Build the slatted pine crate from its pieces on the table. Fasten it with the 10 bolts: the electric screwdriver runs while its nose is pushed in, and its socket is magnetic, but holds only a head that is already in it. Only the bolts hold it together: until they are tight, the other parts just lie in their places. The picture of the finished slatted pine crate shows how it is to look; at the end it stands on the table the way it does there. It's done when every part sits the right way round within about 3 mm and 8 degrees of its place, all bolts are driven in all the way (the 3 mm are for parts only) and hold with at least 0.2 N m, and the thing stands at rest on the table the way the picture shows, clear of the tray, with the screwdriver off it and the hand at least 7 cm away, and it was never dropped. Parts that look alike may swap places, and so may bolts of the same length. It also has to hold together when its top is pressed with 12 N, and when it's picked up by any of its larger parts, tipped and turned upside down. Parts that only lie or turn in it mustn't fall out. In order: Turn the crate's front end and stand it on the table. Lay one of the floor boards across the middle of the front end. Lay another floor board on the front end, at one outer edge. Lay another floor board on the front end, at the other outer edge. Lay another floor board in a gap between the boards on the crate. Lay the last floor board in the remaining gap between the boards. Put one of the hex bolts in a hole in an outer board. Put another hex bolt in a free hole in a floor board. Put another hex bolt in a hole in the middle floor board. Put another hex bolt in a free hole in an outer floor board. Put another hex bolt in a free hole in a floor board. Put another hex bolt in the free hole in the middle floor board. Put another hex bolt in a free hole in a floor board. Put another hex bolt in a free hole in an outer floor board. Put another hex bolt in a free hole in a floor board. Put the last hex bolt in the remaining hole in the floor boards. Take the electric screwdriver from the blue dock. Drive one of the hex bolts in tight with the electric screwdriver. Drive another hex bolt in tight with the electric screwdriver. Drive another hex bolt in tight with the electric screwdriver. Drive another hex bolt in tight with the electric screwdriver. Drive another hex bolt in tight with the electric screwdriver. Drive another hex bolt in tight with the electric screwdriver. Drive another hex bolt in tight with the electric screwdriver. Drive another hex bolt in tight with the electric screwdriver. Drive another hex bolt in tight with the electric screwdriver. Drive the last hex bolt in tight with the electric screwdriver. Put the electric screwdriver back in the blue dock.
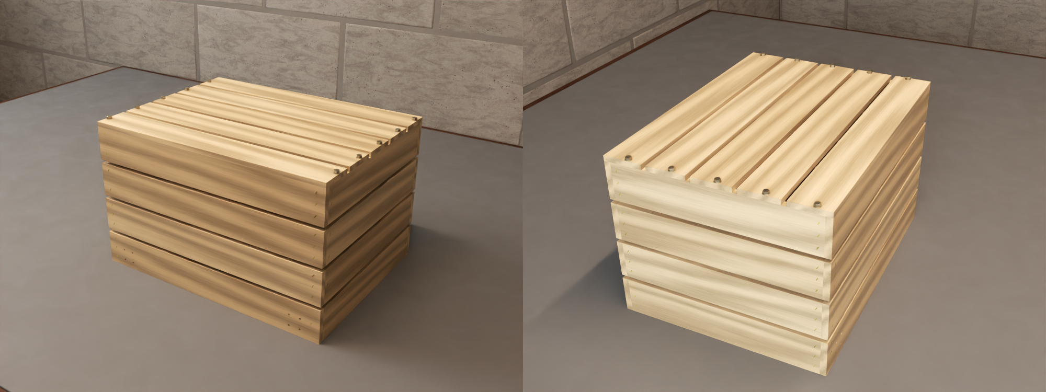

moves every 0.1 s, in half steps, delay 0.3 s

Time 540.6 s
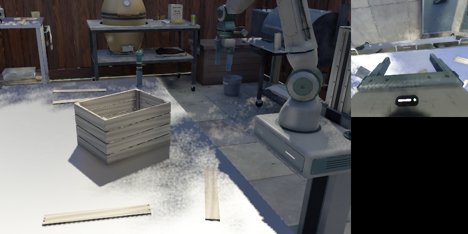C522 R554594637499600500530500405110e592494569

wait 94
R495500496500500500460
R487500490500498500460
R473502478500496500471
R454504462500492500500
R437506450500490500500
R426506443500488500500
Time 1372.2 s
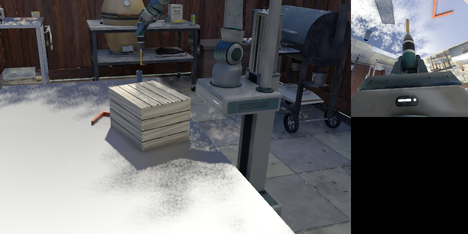C522 R452569698447582520464499407034e567491691

R480524606502512499500
R483522606500512500500
R484520605501512502500
R484522605500510500500e423514488
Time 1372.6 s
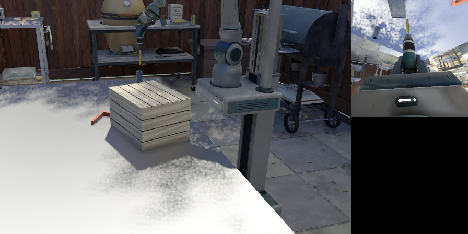C522 R448575721448582525457500410034e559491687

R482522605500510500500
R482524605501510502500
R486524604501512502500
R486522604500512500500
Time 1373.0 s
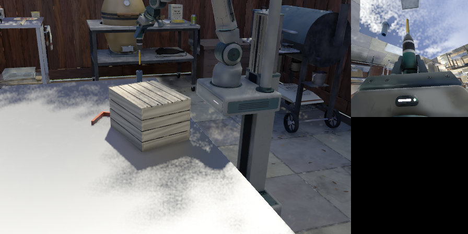C522 R445580744450582529449499414034e543493683

R483522603500510500500
R482522605500510500500
R484522601500510500500
R488522587501510502500
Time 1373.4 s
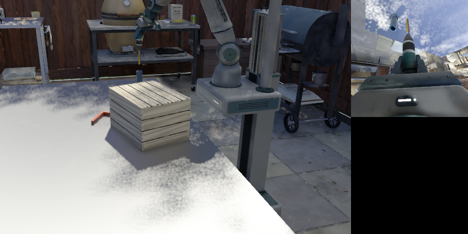C522 R442585767453582533442500419034e528498690

R492524569501508502500
R496524541
R496522518500502500500
R498516504
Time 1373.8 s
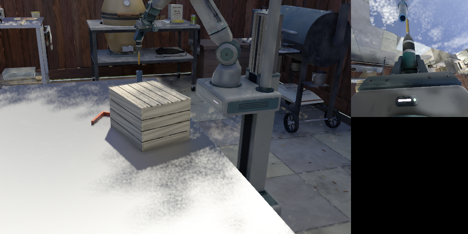C522 R440591788455582537436500423034e516506701

R499512498
R500508497
hold
R502500499
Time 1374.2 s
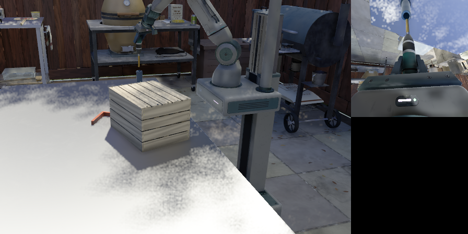C522 R439596792456582537435499424034e513510706

hold
hold
hold
hold
hold
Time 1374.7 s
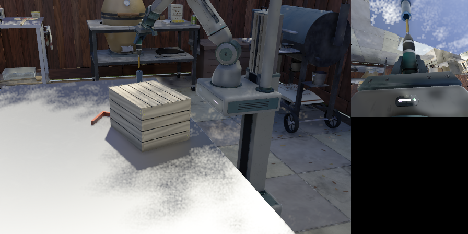C522 R439597792456582537435500424034e513510706

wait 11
R502500499
R504510499
R506526501
R504548499
R504562499502500499500
R502568499
R500566500
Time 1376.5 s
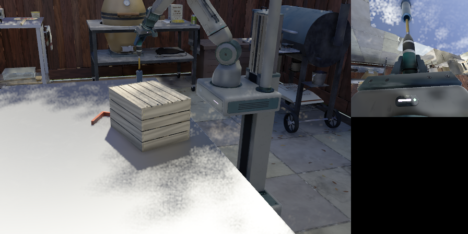C522 R440600792456582537435500424034e512510708

R501562502
R503552500
R502538499
R502524499
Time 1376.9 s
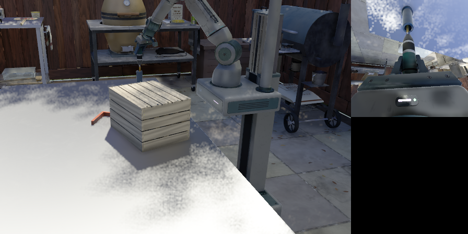C522 R440614792456582538435501424034e510514714

R500516497
R502516499
hold
R502518499
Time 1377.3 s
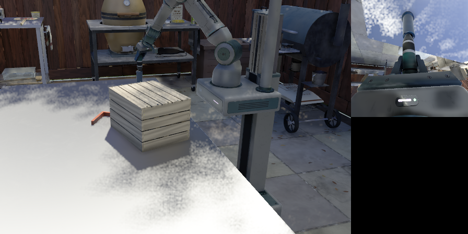C522 R440623792456581538435501424034e509517719

hold
hold
hold
hold
